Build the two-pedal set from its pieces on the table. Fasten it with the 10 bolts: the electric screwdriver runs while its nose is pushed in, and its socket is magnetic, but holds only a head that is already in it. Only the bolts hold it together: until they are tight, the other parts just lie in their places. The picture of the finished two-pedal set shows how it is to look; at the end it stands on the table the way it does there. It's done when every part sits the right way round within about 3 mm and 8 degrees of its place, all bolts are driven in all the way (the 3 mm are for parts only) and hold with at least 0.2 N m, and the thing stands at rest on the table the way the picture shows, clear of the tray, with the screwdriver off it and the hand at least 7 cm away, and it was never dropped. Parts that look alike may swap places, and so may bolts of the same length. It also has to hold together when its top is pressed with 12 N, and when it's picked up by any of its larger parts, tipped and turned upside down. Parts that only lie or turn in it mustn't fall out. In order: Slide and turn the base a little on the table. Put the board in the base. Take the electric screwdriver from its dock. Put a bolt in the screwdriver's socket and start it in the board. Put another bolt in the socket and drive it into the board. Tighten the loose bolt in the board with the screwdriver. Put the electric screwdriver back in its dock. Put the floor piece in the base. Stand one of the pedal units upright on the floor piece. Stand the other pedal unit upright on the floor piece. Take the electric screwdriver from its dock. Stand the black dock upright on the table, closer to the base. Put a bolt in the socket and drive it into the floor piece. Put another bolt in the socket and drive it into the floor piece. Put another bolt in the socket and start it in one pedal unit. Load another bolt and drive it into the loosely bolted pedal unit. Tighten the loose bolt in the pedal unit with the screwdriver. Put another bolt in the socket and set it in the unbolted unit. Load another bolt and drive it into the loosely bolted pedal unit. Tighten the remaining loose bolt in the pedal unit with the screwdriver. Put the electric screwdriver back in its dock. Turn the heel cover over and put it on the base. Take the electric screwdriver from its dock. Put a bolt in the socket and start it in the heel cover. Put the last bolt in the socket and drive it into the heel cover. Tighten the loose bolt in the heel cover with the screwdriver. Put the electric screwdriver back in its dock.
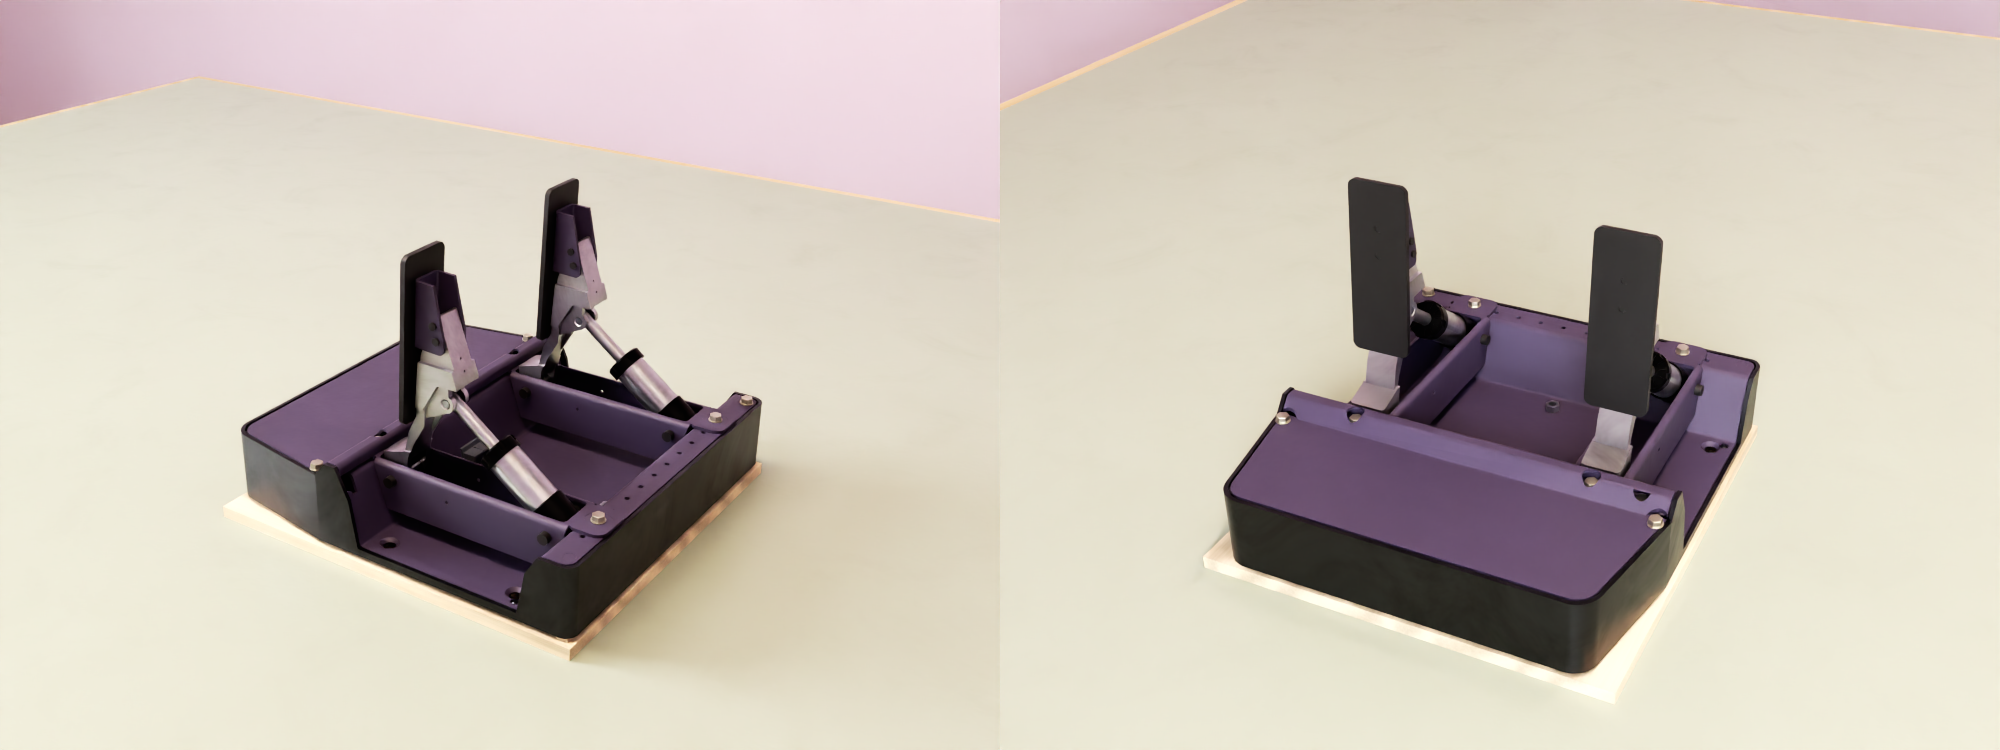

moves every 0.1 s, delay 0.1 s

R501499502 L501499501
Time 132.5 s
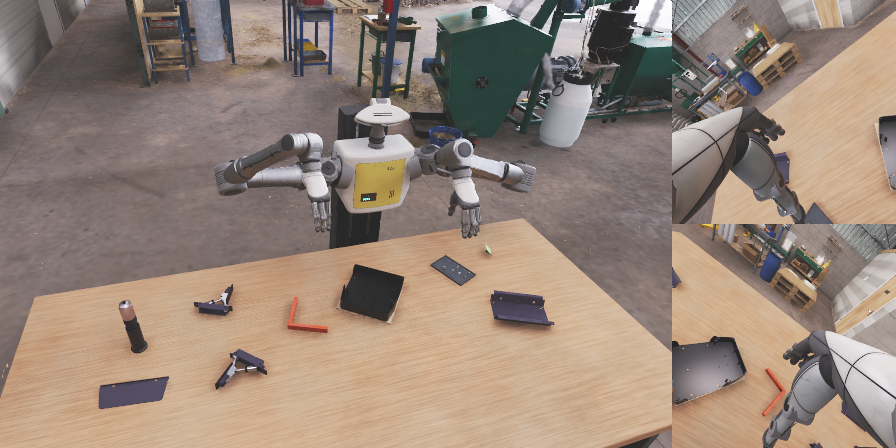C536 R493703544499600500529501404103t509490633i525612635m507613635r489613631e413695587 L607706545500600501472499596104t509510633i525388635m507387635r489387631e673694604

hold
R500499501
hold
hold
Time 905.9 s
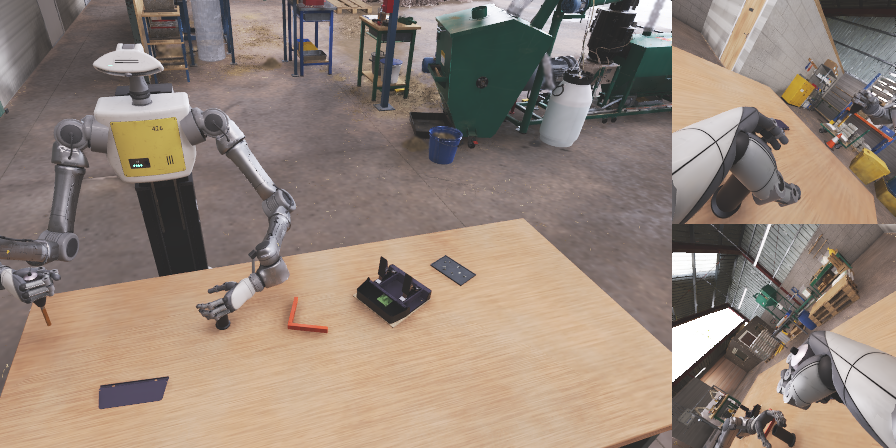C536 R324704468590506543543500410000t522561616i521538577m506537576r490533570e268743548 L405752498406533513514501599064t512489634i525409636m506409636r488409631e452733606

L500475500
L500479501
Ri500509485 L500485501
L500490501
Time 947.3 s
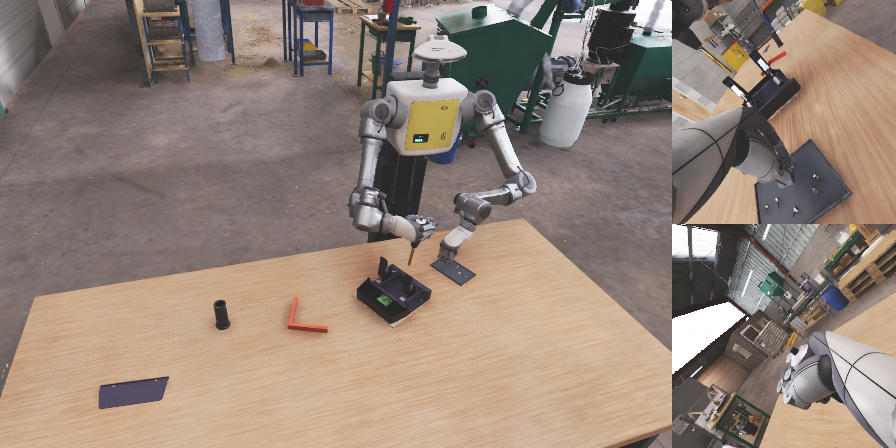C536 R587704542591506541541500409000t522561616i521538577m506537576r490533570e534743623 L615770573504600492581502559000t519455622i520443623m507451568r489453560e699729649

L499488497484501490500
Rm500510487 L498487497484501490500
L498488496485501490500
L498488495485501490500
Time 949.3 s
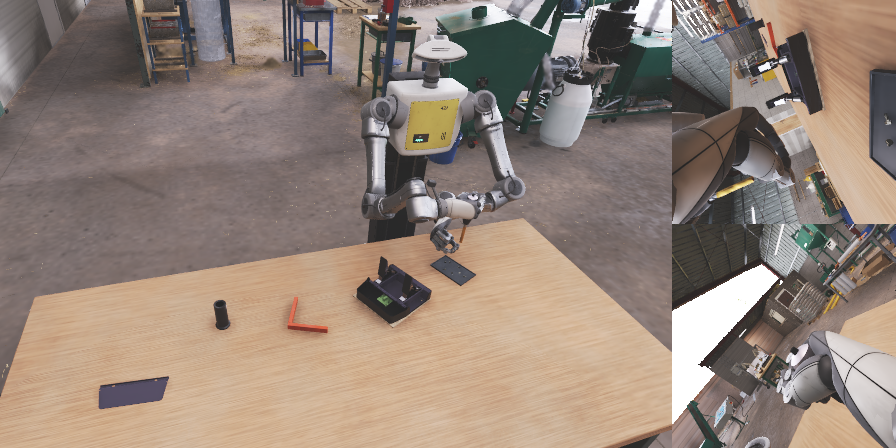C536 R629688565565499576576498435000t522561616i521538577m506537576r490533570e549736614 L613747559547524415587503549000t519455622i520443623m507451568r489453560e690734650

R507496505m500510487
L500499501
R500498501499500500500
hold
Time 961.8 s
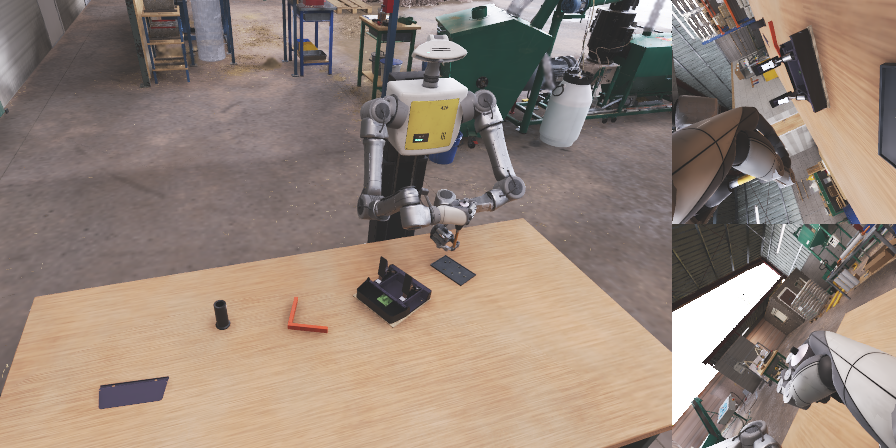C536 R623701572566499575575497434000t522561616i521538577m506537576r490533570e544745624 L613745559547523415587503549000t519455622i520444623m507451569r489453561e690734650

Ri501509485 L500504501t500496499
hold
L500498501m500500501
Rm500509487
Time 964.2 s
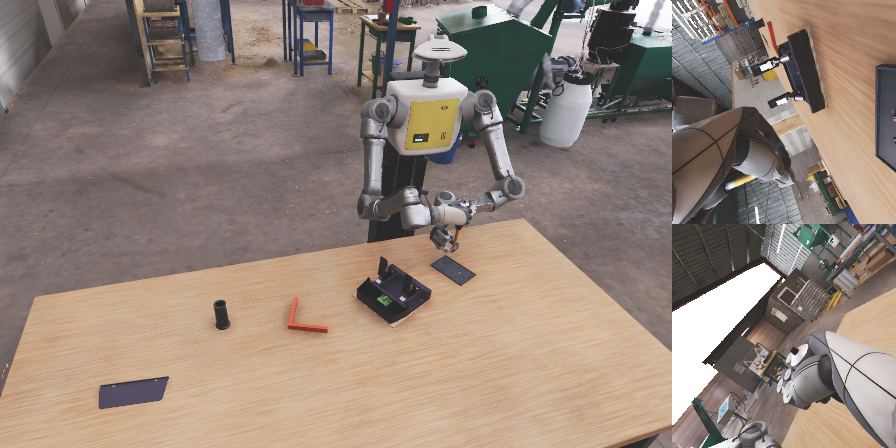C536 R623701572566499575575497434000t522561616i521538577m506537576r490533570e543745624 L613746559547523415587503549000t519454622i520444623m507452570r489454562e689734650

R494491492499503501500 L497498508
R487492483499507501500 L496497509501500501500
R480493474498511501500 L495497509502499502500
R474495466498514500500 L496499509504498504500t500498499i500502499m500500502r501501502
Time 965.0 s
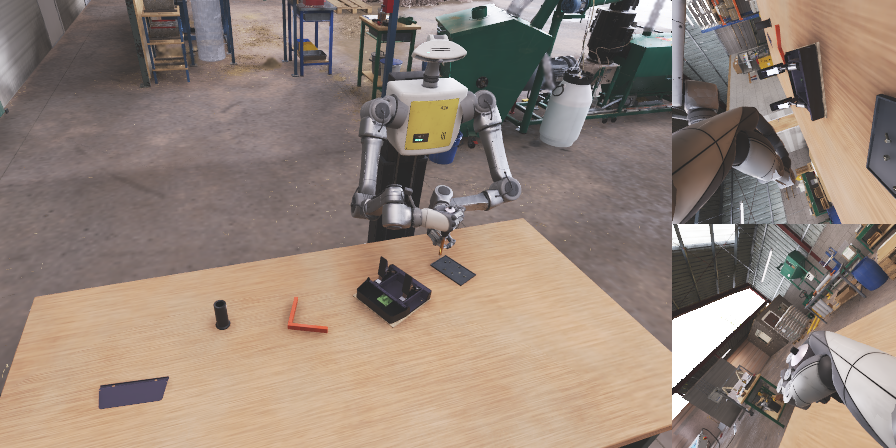C536 R608697551583501556556496417000t522561616i521538577m506537576r490533570e536741621 L611746564547536419585507553000t518457622i519441623m507452574r489456567e687737653

R471497460500517500500i501509484 L502506504512495514500i500498501
R472496460500517500500 L503506504512494514500t500501500m500499502r500500501e496503502
R471495459500517500500 L503507504512494513500
R473499461500516500500 L503506504512494513500
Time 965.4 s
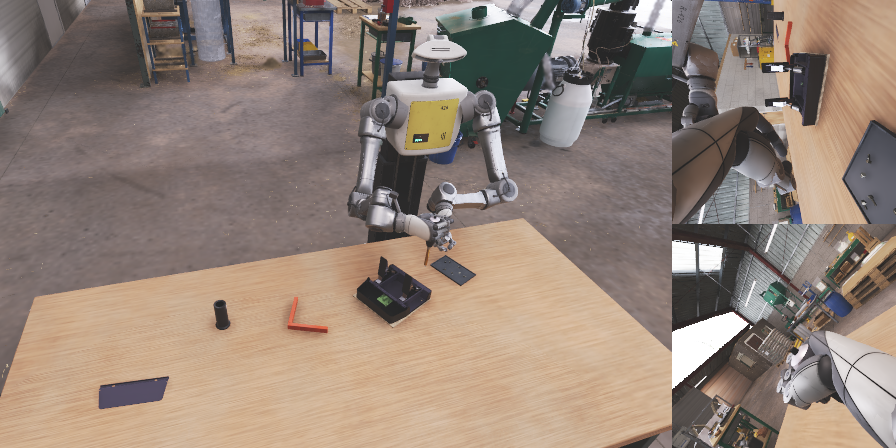C536 R595696533594500534534496406000t522561616i521538577m506537576r490533570e533739618 L611751566544558432578512561000t518462622i519436624m507454579r489456572e685740655

R475504465501515500500 L503506503512494513500m500499501
R482513473501512500500 L502507503512494513500
R488522482500509501500 L503508503512495513500
R494532491500505501500m499509487 L503508503512494514500
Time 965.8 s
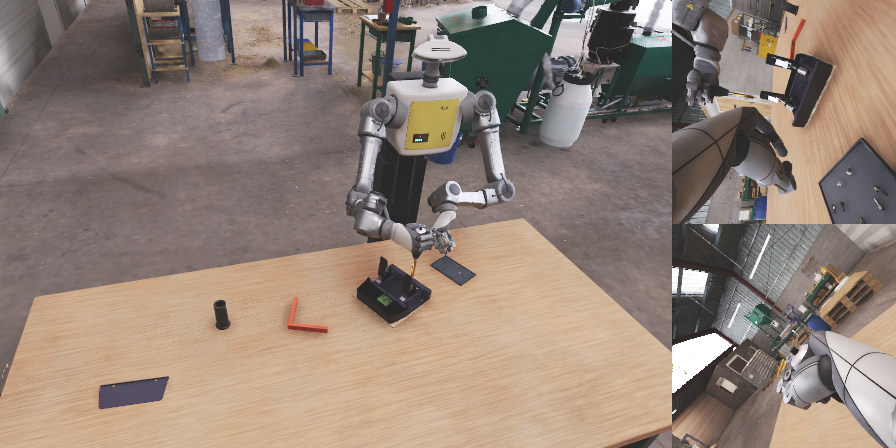C536 R584699517599499515515497401000t522561616i521538577m506537576r490533570e531737616 L612755567537577448571514570001t518462622i519437624m507453580r489456571e682742656

R498538498 L504507503512494514500e502498498
R501537502 L504507503512494513500e509492493
R501532502500501501500 L505507503512494512500
R501522501 L504508503513494513500e503498499
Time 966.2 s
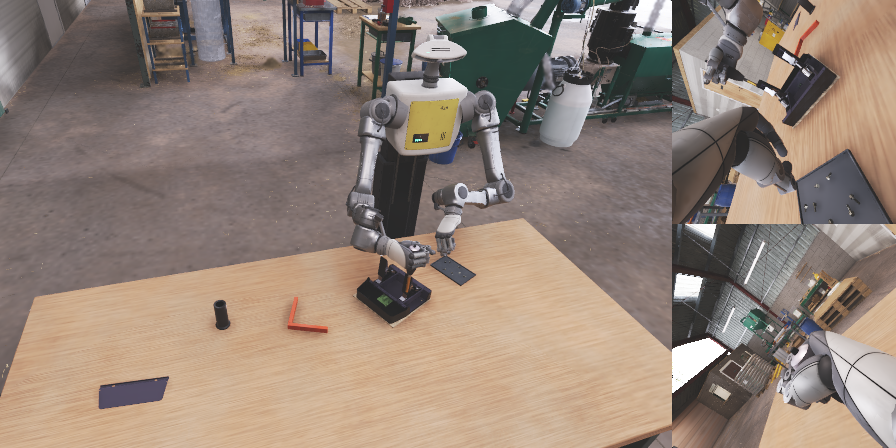C536 R582714515599499511511497401000t522561616i521538577m506537576r490533570e532740620 L613759568524591466562513578001t518462622i519437624m507453580r489456571e683741656

R500514502 L503509504513494513500
R501506502 L504508503512494513500
L504508503512494513500
Rm500510487 L505508503511495512500
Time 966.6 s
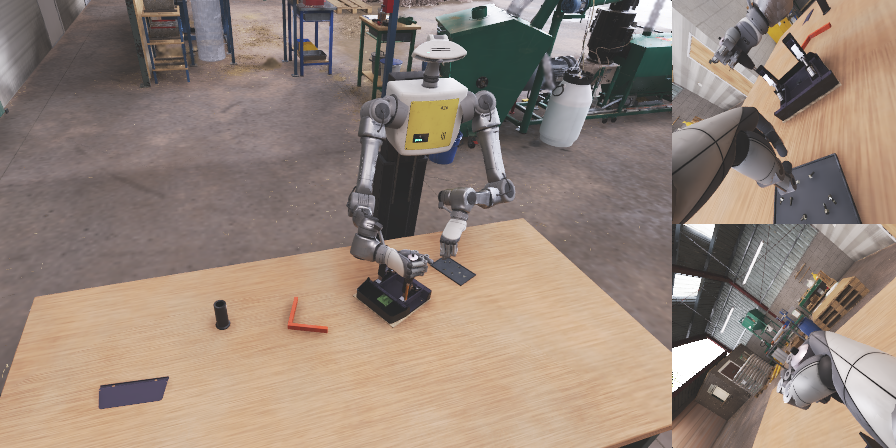C536 R582722515599499510510497401000t522561616i521538577m506537576r490533570e533742621 L614764570509599486553507585001t518462622i519437624m507453580r489456571e684742657

L504507503510495510500
L503506503508496508500
R500498502500500501500 L501503502505497505500
L501501501503499502500
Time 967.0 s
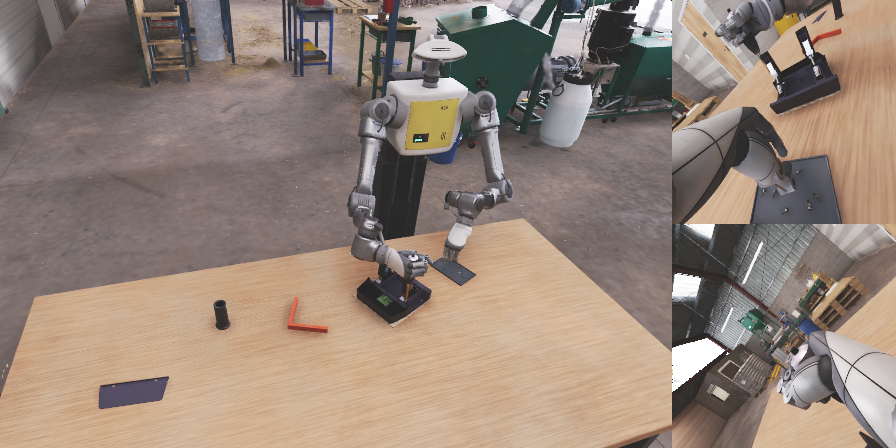C536 R582722514599499510510497401000t522561616i521538577m506537576r490533570e533742621 L615767571495600502546501589001t518462622i519437624m507453580r489456571e683743658

L501500501501500501500
hold
Ri500509485
hold
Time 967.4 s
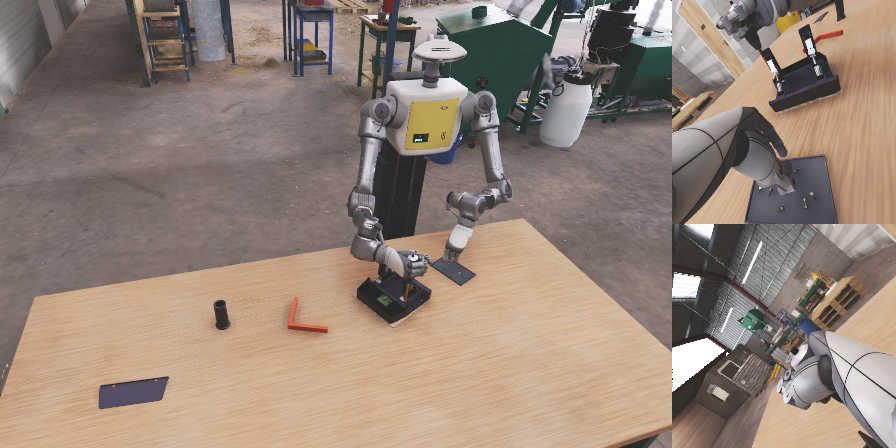C536 R582722515599499510510497401000t522561616i521538577m506537576r490533570e533742621 L615768571493600504545499589001t518462622i519437624m507453580r489456571e683743658

Rm501509487
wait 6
Rm500509487
hold
Ri501509484
hold
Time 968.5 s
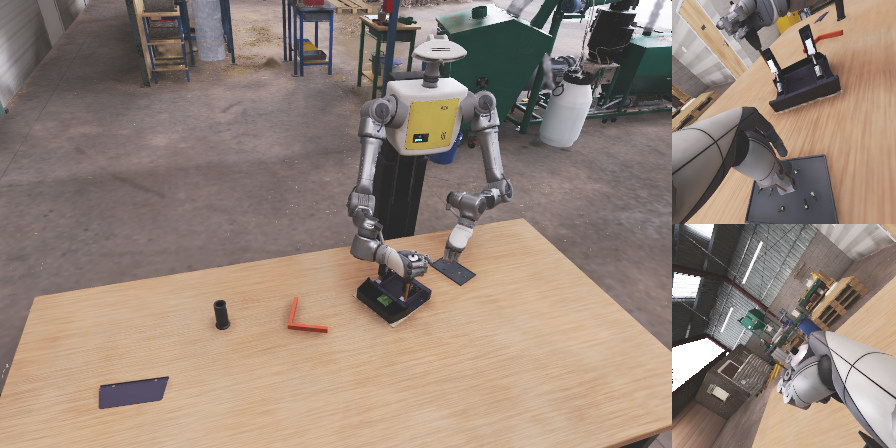C536 R582722515599499510510497401000t522561616i521538577m506537576r490533570e533742621 L615768571493600504545500589001t518462622i519437624m507453580r489456571e683743658

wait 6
Rm499510487
hold
hold
hold
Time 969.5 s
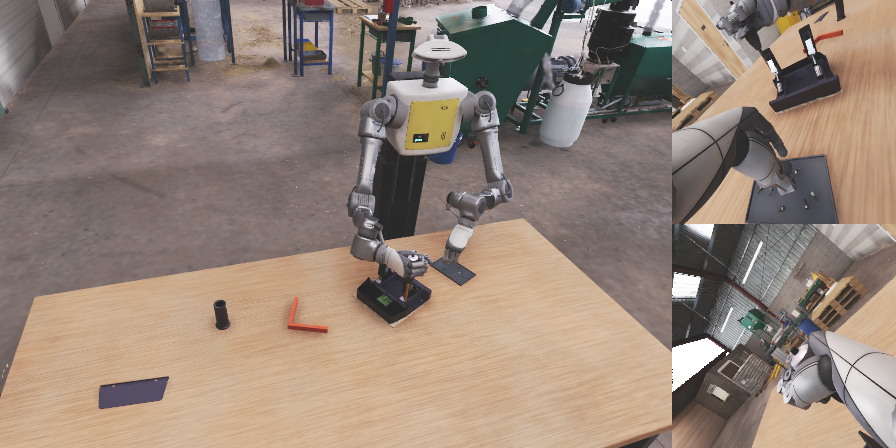C536 R582722515599499510510497401000t522561616i521538577m506537576r490533570e533742621 L615768571493600504545500589001t518462622i519437624m507453580r489456571e683743658

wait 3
Rm500509487
Rr500511487
hold
hold
R501502501r500511488
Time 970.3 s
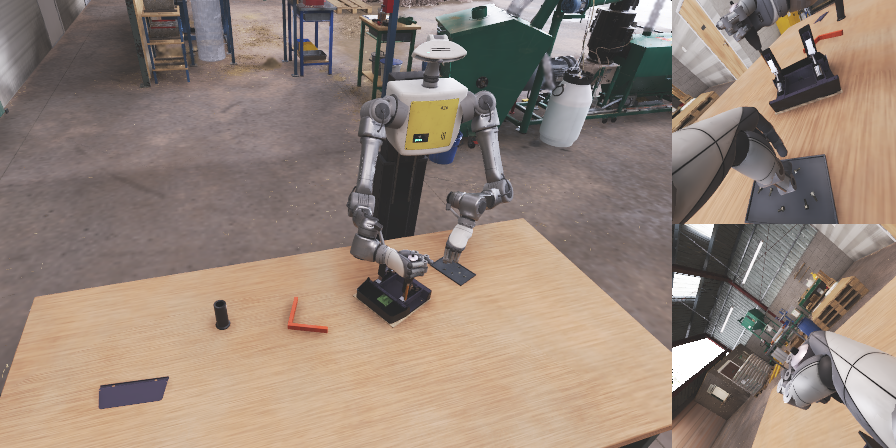C536 R582722515599499510510497401000t522561616i521538577m506537576r491533570e533742621 L615768571493600504545500589001t518462622i519437624m507453580r489456571e683743658

R502507501
R502508501
R501507501
R501505501m500510487
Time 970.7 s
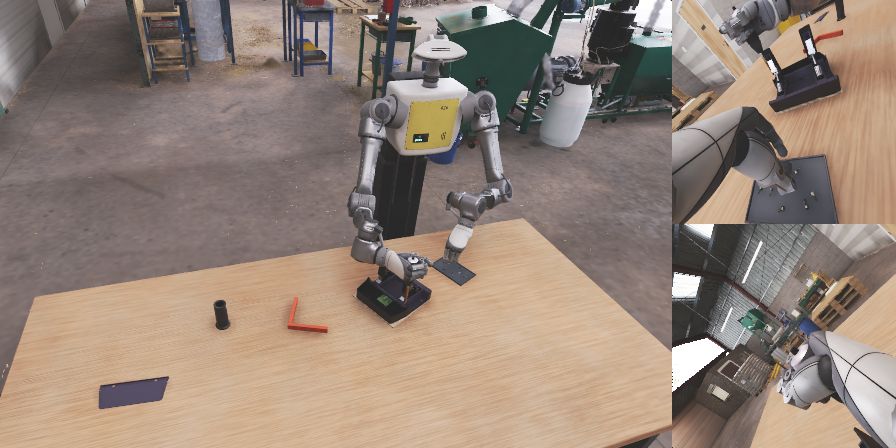C536 R583725514599499511511497401000t522561616i521538577m506537576r491533570e533742622 L615768571493600504545500589001t518462622i519437624m507453580r489456571e683743658

R501503502r499511488
hold
R501499502
hold
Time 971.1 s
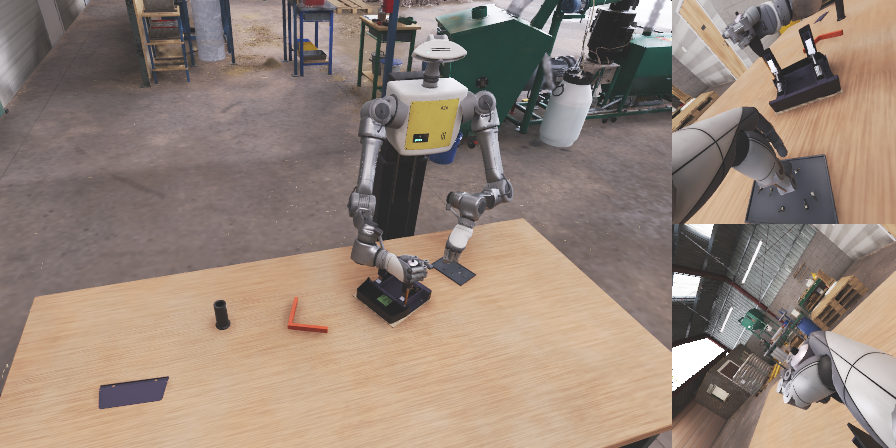C536 R583727514599499511510497401000t522561616i521538577m506537576r490533570e533742622 L615768571493600504545500589001t518462622i519437624m507453580r489456571e683743658

Ri501509485
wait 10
Rm501510487
hold
hold
Rr499511489
hold
hold
Rm500509487
hold
hold
hold
hold
hold
hold
Rm499510487
hold
hold
hold
hold
R501500502
R501501502
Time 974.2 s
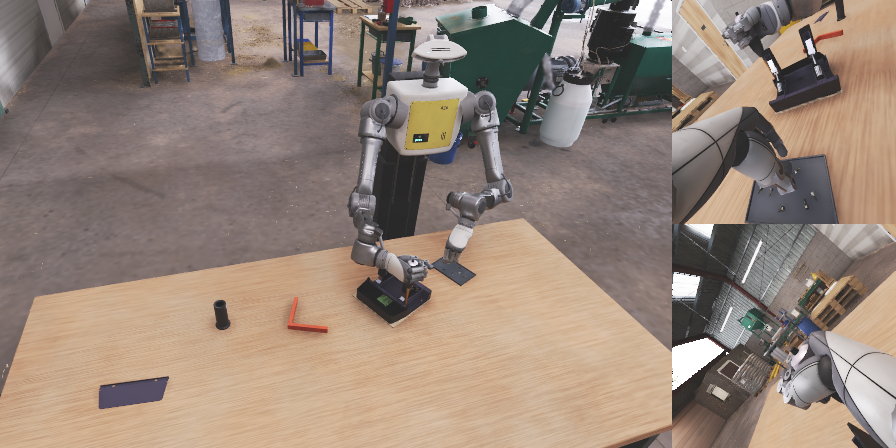C536 R583727514599499510510497401000t522561616i521538577m506537576r490533570e534742622 L615768571493600504545500589001t518462622i519437624m507453580r489456571e683743658

R501501502r500511488
R501501502m500509487
hold
hold
Rr499511488
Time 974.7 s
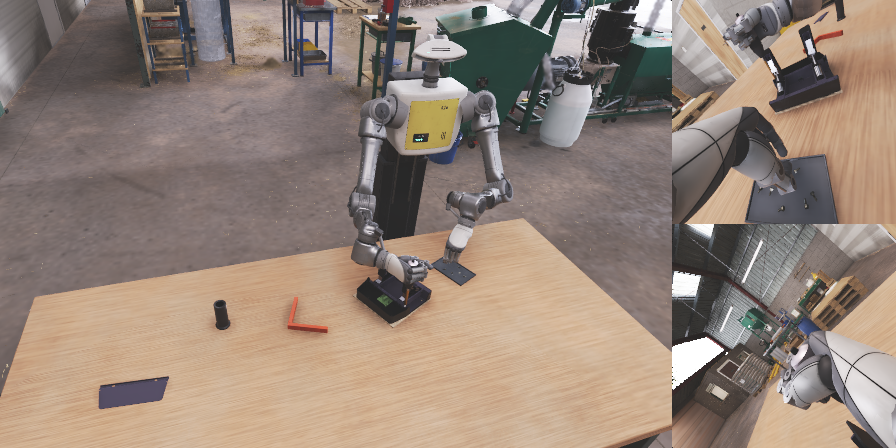C536 R583728515599500511511497401000t522561616i521538577m506537576r491533570e534742622 L615768571493600504545500589001t518462622i519437624m507453580r489456571e683743658

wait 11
Rm500510487
hold
Ri500509484
hold
hold
hold
hold
hold
hold
Ri501509484
hold
hold
hold
hold
hold
R500498502
R499497501
R500496501
hold
R501496502
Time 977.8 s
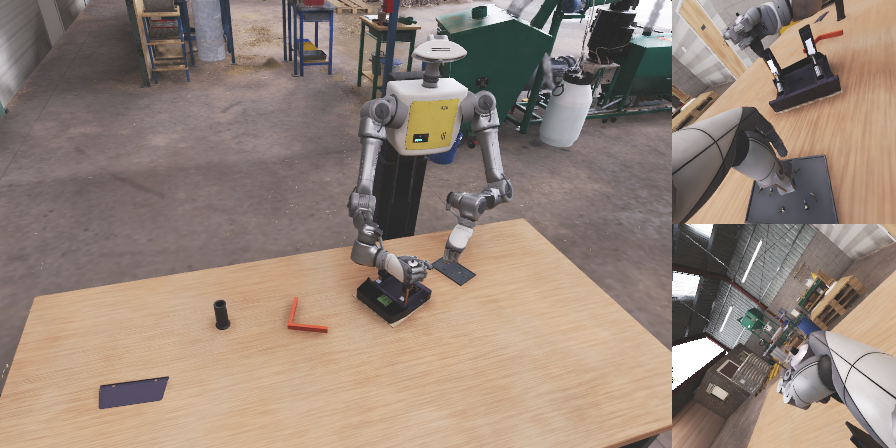C536 R583727514599499511511497401000t522561616i521538577m506537576r490533570e533742622 L615768571493600504545500589001t518462622i519437624m507453580r489456571e683743658

hold
R500498502
R500499502
R501500502
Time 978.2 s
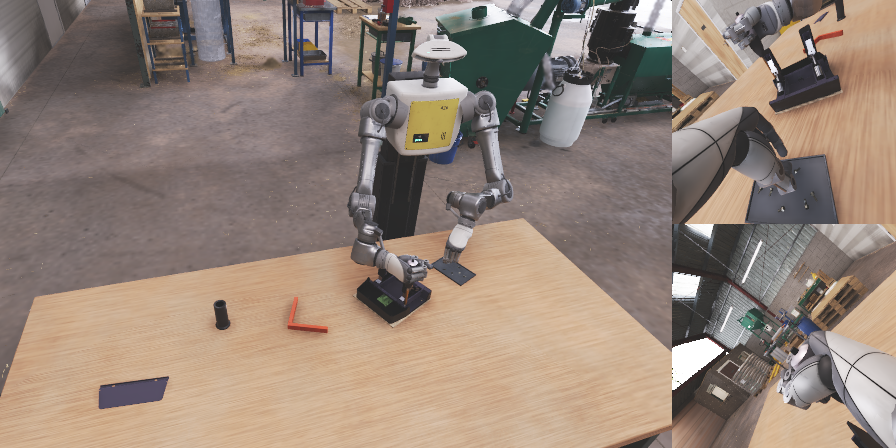C536 R583727515599499510510497401000t522561616i521538577m506537576r490533570e533742622 L615768571493600504545500589001t518462622i519437624m507453580r489456571e683743658

R501501502
hold
hold
hold
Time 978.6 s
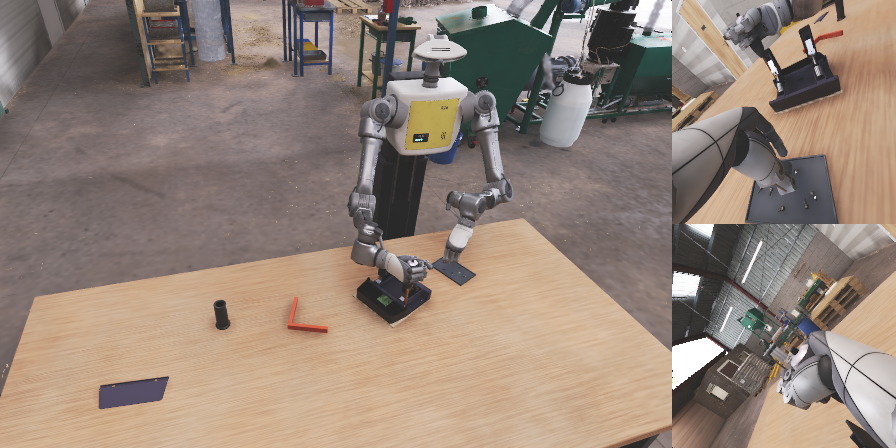C536 R583728515599500511511497401000t522561616i521538577m506537576r490533570e533742622 L615768571493600504545500589001t518462622i519437624m507453580r489456571e683743658

Rr499511487
hold
hold
hold
hold
hold
hold
Rr499511488
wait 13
Ri501509485
hold
hold
hold
R500499501
R500497500
R500496500
R500495501
hold
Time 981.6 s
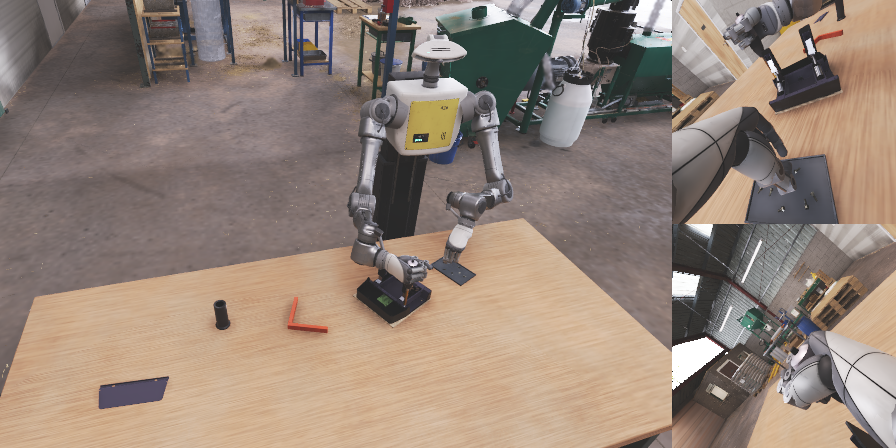C536 R583727514599500510510498401000t522561616i521538577m506537576r490533570e533742622 L615768571493600504545500589001t518462622i519437624m507453580r489456571e683743658

R501497502
R501499502r500511488
hold
R501500501
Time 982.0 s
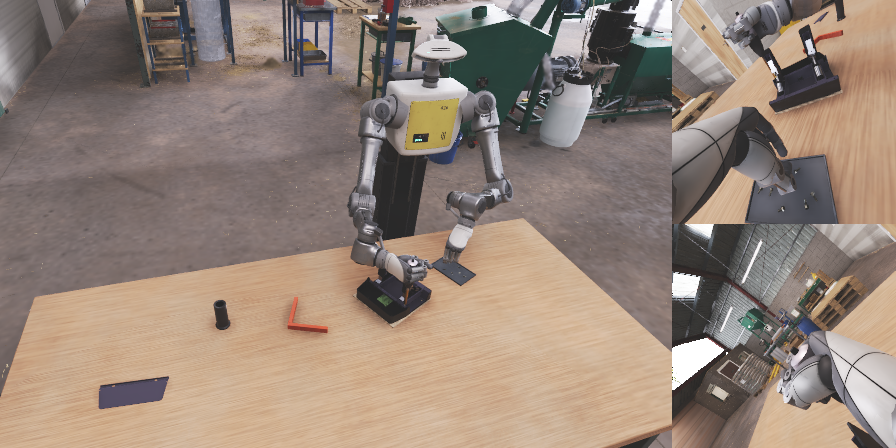C536 R583727515599499510510497401000t522561616i521538577m506537576r490533570e533742622 L615768571493600504545500589001t518462622i519437624m507453580r489456571e683743658

R501501501
hold
hold
Rr499511488
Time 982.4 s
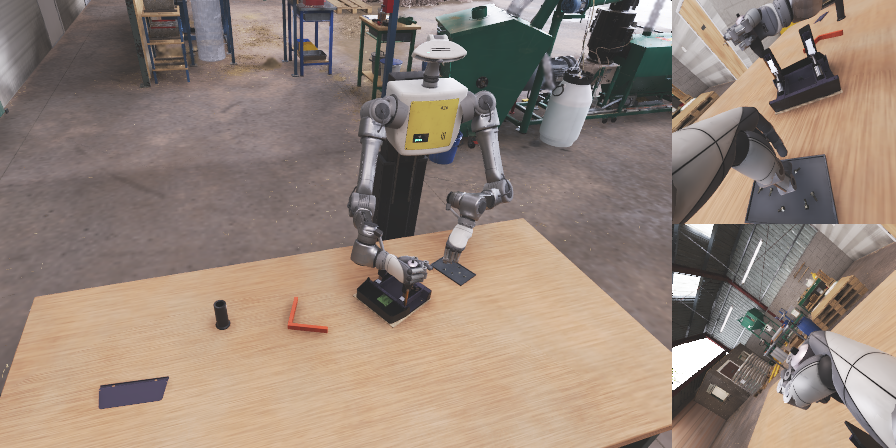C536 R583728514599499511510497401000t522561616i521538577m506537576r490533570e534742622 L615768571493600504545500589001t518462622i519437624m507453580r489456571e683743658

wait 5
R501499502
hold
R502500502
R502500502
hold
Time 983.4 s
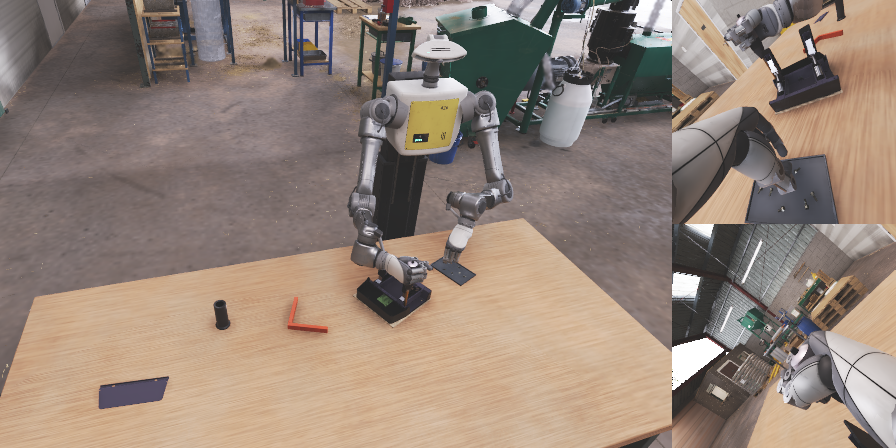C536 R583729515599499511511497401000t522561616i521538577m506537576r490533570e534742622 L615768571493600504545500589001t518462622i519437624m507453580r489456571e683743658

R501499502
hold
hold
hold
hold
Ri500509484
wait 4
Rr499511489
hold
hold
Rm501509486
Ri501509484
hold
hold
R501498502
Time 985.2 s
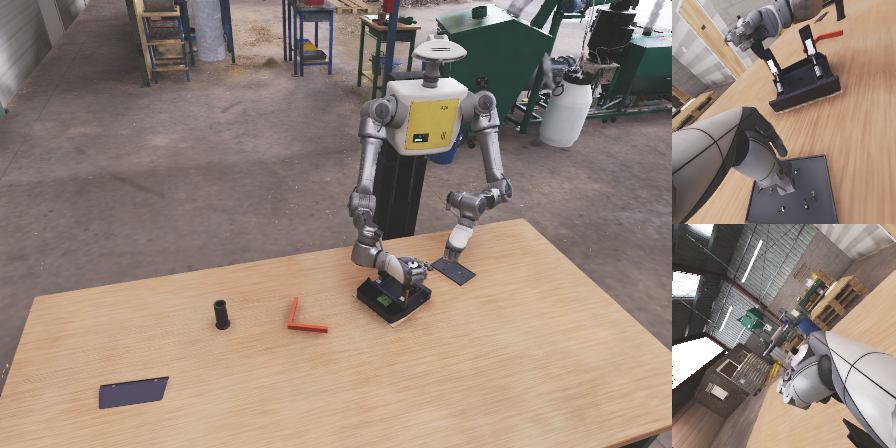C536 R583729515599500511511497401000t522561616i521538577m506537576r490533570e534742622 L615768571493600504545500589001t518462622i519437624m507453580r489456571e683743658

hold
hold
Rm500510487
hold
Rr500511488
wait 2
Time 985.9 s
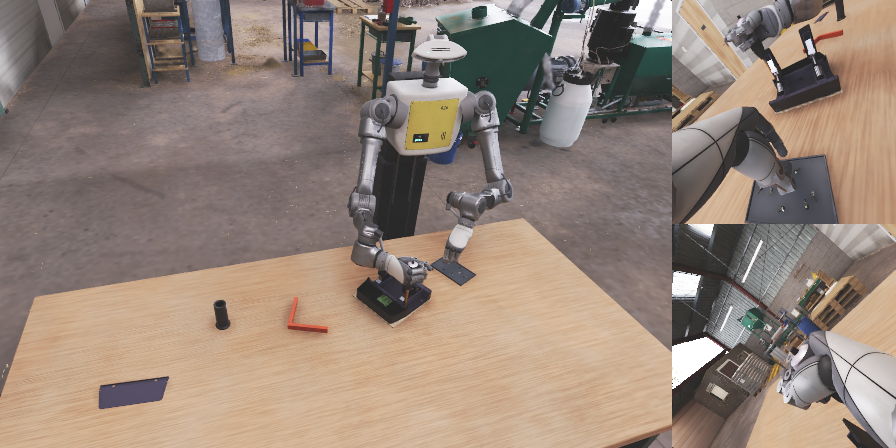C536 R583729515599500511511497401000t522561616i521538577m506537576r490533570e534742622 L615768571493600504545500589001t518462622i519437624m507453580r489456571e683743658

hold
hold
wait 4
R501500502m499510487
R501501502
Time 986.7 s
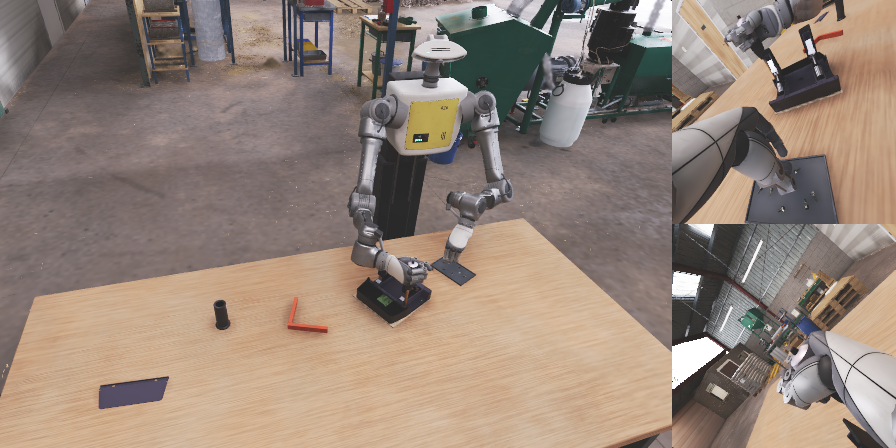C536 R583729515599500511511497401000t522561616i521538577m506537576r491533570e534742622 L615768571493600504545500589001t518462622i519437624m507453580r489456571e683743658

R501503502
R501504501r499511488
R501503501
hold
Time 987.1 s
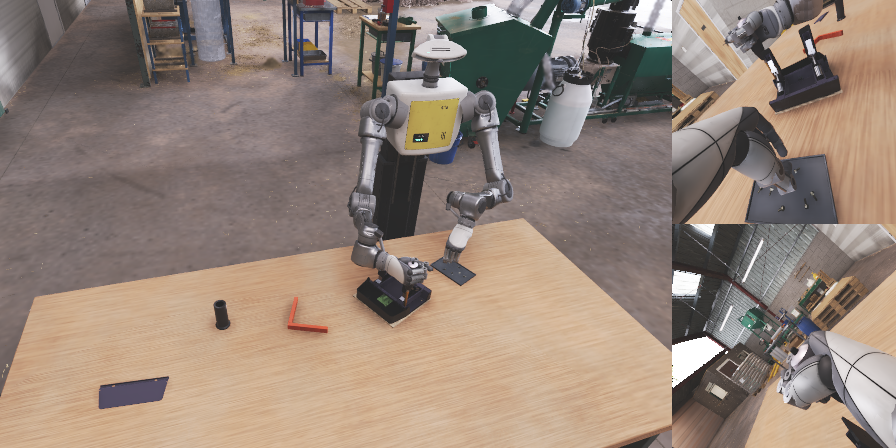C536 R583730515599501511511497401000t522561616i521538577m506537576r491533570e534742622 L615768572493600504545500589001t518462622i519437624m507453580r489456571e683743658

R500502501
Rm500510487
hold
R500502502
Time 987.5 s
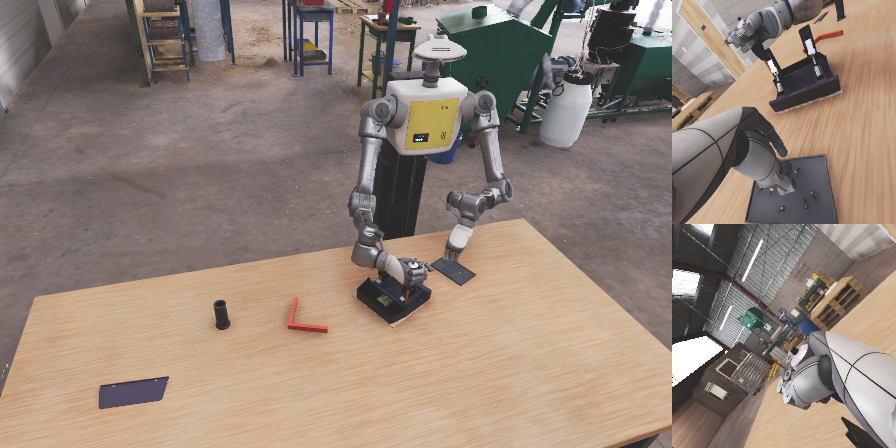C536 R583730515599501511511497401000t522561616i521538577m506537576r490533570e534742622 L615768571493600504545500589001t518462622i519437624m507453580r489456571e683743658

hold
hold
hold
hold
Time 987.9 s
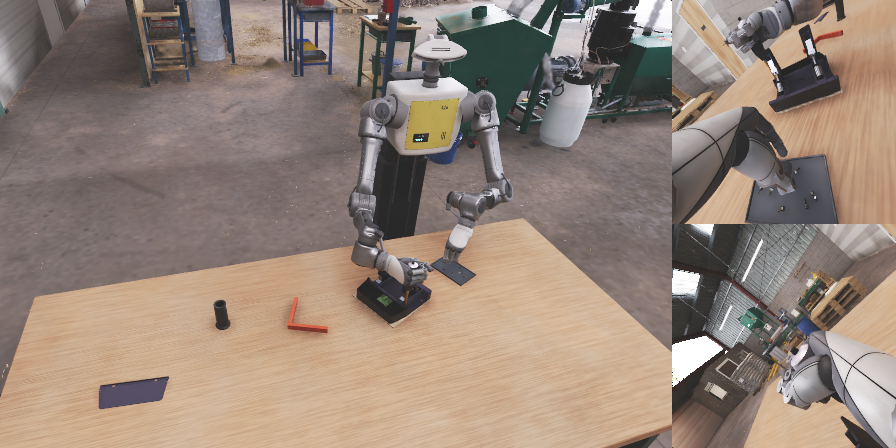C536 R583730515599501511511497401000t522561616i521538577m506537576r490533570e534742622 L615768571493600504545500589001t518462622i519437624m507453580r489456571e683743658

R501502501
hold
hold
R500502502i501509485
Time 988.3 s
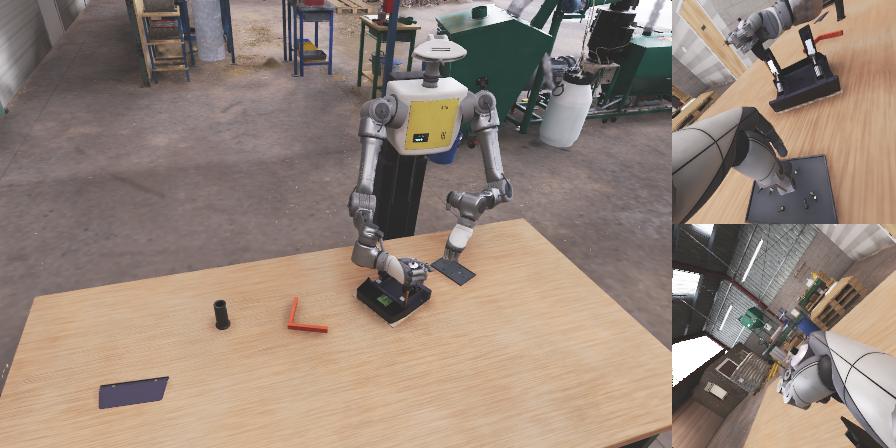C536 R583730515599501511511497401000t522561616i521538577m506537576r490533570e534742622 L615768571493600504545500589001t518462622i519437624m507453580r489456571e683743658

hold
hold
hold
hold
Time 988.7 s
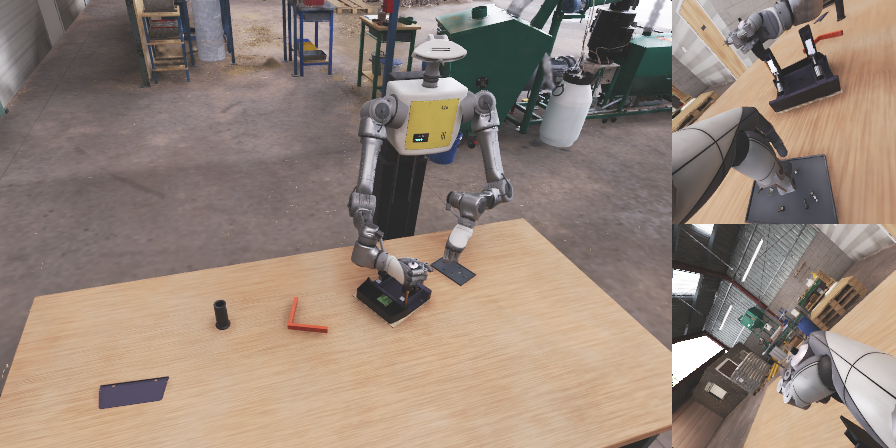C536 R583730515599501511511497401000t522561616i521538577m506537576r490533570e534742622 L615768571493600504545500589001t518462622i519437624m507453580r489456571e683743658

hold
R500502501
Rm500510487
hold
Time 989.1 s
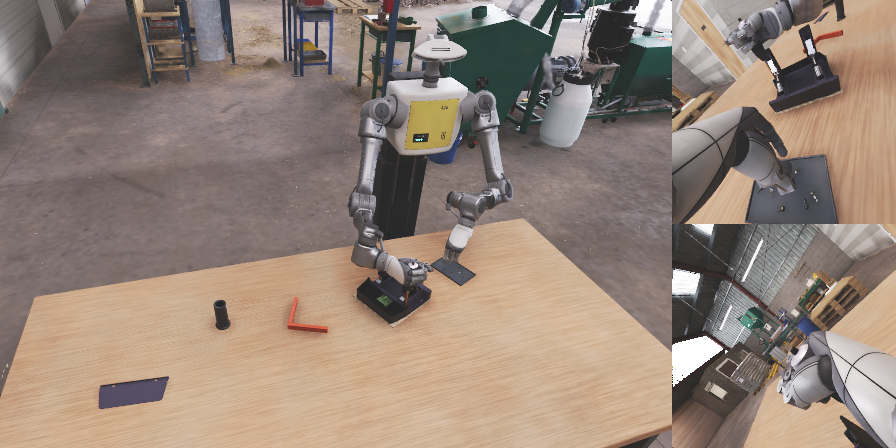C536 R583730515599501511511497401000t522561616i521538577m506537576r490533570e534742622 L615768571493600504545500589001t518462622i519437624m507453580r489456571e683743658

hold
hold
hold
R500502502
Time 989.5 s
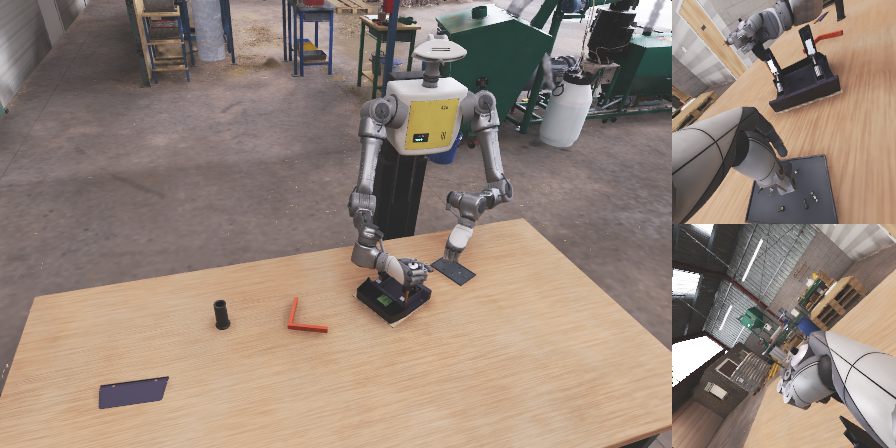C536 R583730515599501511511497401000t522561616i521538577m506537576r490533570e534742622 L615768571493600504545500589001t518462622i519437624m507453580r489456571e683743658

hold
hold
hold
hold
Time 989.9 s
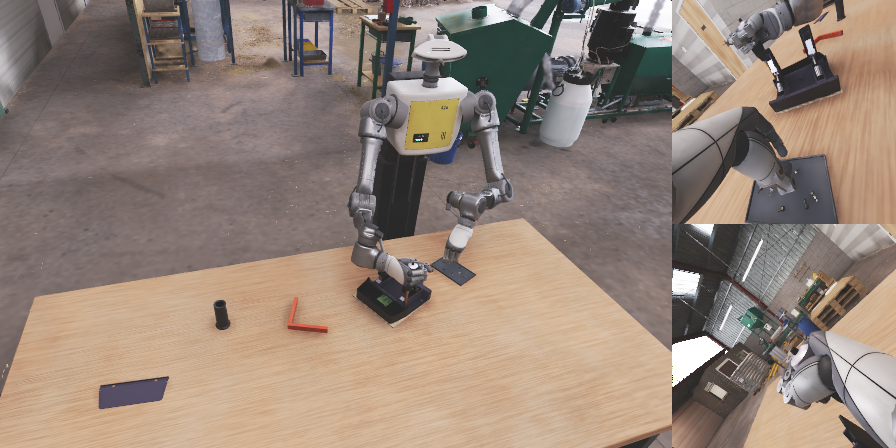C536 R583731515599501511511497401000t522561616i521538577m506537576r490533570e534742622 L615768571493600504545500589001t518462622i519437624m507453580r489456571e683743658

R500502501
hold
Rr499511489
hold
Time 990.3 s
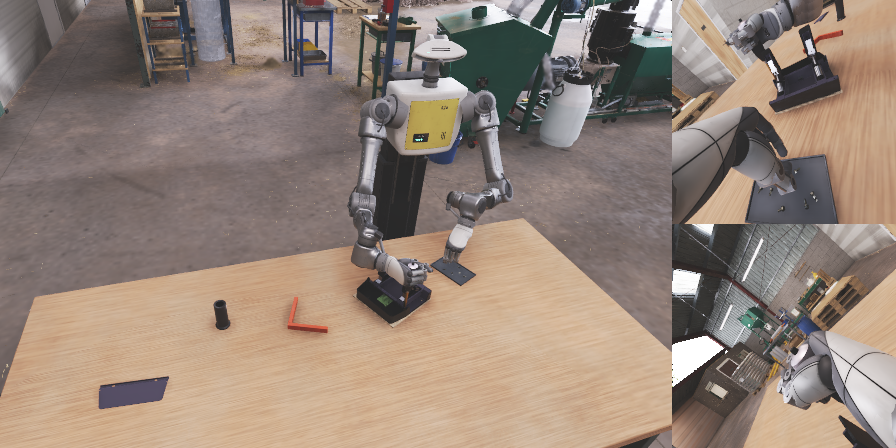C536 R583731515599501511511497401000t522561616i521538577m506537576r490533570e534742622 L615768571493600504545500589001t518462622i519437624m507453580r489456571e683743658

hold
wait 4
R500500502
R499497502
R499496502501498499500
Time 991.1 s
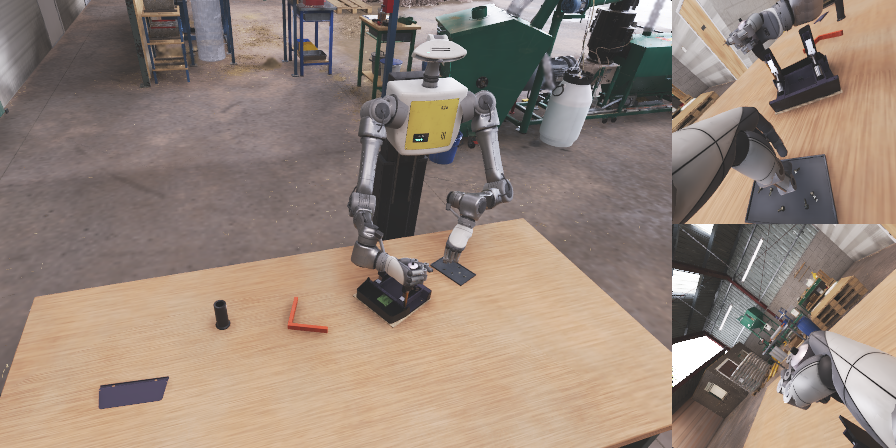C536 R583730515599501511511497401000t522561616i521538577m506537576r490533570e534742622 L615768571493600504545500589001t518462622i519437624m507453580r489456571e683743658

R499496503501495499500
R499496504501494499500
R500495505500495500500
R501495503500500500500
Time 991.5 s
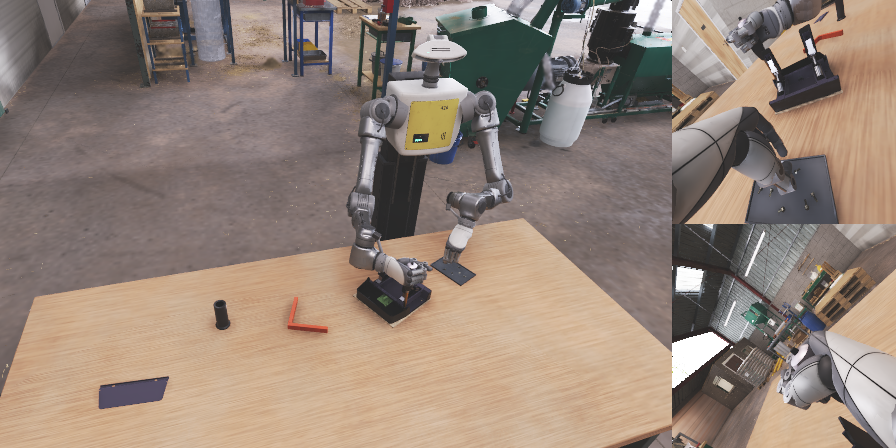C536 R582730516599499517517498402000t522561616i521538577m506537576r490533570e532741620 L615768571493600504545499589001t518462622i519437624m507453580r489456571e683743658

R502495500500506500500
R503497498500508501500
R502498498500508501500r499511488
R501498500500502501500
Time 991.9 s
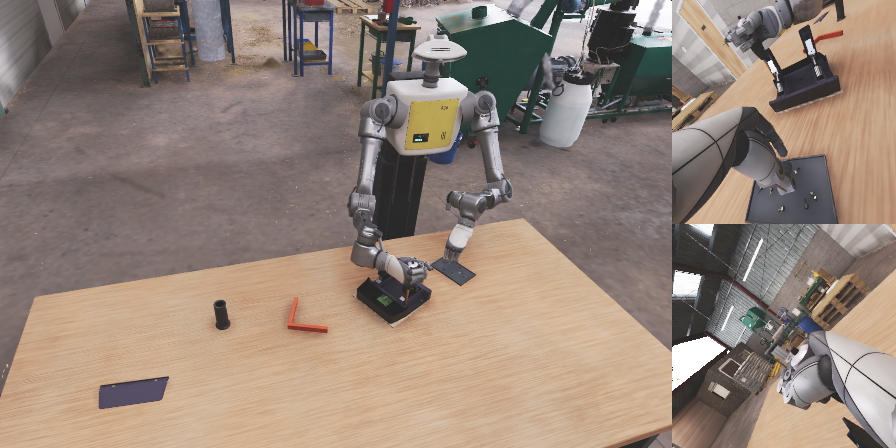C536 R583729515600499509509497400000t522561616i521538577m506537576r490533570e534743623 L615768571493600504545500589001t518462622i519437624m507453580r489456571e683743658

R500498503500496500500
R500496503500495500500
hold
R501494501500501501500
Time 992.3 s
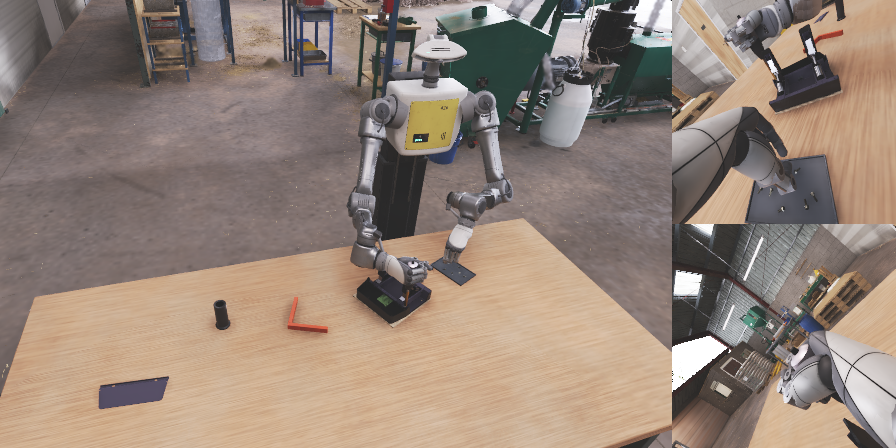C536 R583729515599499513513498401000t522561616i521538577m506537576r490533570e533742621 L615768571493600504545499589001t518462622i519437624m507453580r489456571e683743658

R501492500500503501500
R501488501
R501486501499501501500
R501488501
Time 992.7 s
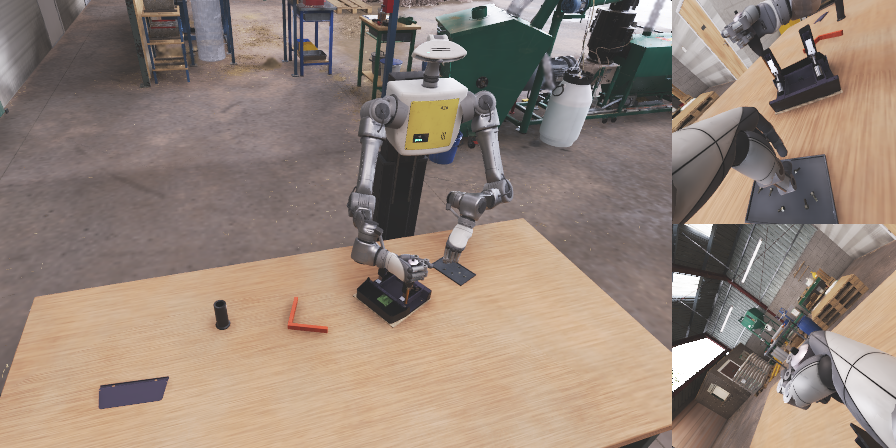C536 R583725515599499511511498401000t522561616i521538577m506537576r490533570e533742622 L615768571493600504545500589001t518462622i519437624m507453580r489456571e683743658

hold
hold
hold
hold
R500498502i500509484
hold
hold
hold
Ri501509484
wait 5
Rr500511488
hold
hold
hold
hold
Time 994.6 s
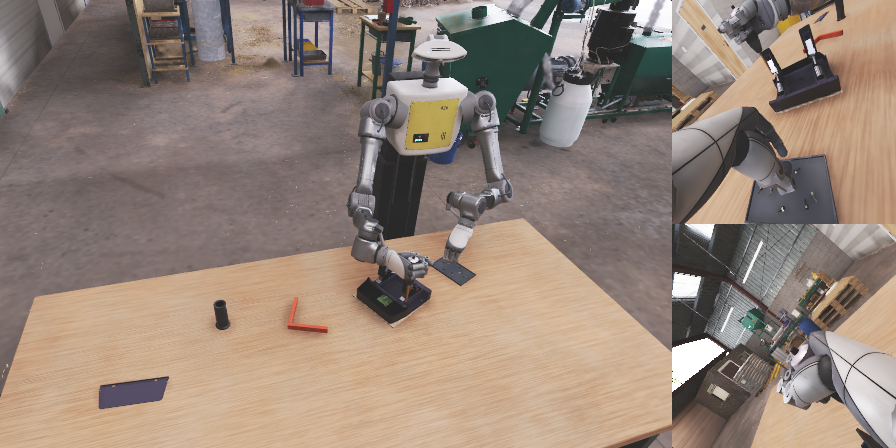C536 R583724515599499511511497401000t522561616i521538577m506537576r490533570e533742622 L615768571493600504545500589001t518462622i519437624m507453580r489456571e683743658

hold
hold
hold
hold
hold
hold
Rm501510487r499511488
hold
hold
hold
hold
Rm500510487
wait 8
Rm499510487
hold
Rr499511489
hold
hold
hold
Rm500510487
hold
hold
Ri501509484
L500503501500499500500e502498499
L500509502e505498499
L500516502500498500500e507498500
L500521501
